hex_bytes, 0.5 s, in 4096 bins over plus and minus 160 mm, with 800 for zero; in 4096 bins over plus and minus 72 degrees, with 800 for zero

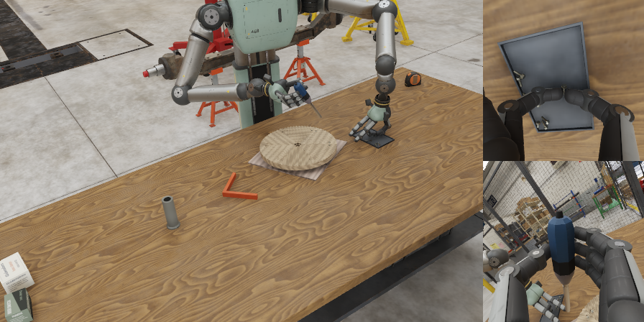R 141 763 1643, 70 -15 -70, -56 49 -67, 25, tips 0 -23 145, 23 20 147, 0 19 146, -23 19 146. L 448 1035 1732, -12 99 4, 95 11 30, 1, tips 0 11 129, 23 -102 129, 0 -8 131, -23 -102 129. Base. Camera 1801, -6 53 84, 99 11 0

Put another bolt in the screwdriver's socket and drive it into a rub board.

800800800800800800EB78008008008008008008008008008008008007FE807802800800800FFF8007C47CF80083483480087F7B280082C821800800800
